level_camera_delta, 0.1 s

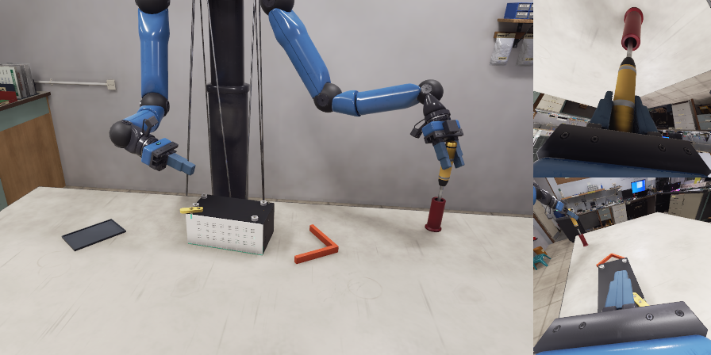R -203 398 988, 88 31 -36, -38 0 -93, 0. L 526 389 1027, 20 77 -61, 95 1 31, 34. Base. Camera 609, 1 39 92, 100 -1 0

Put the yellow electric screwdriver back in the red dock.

R500500500500500500502 L500529501500500500490 B500500500
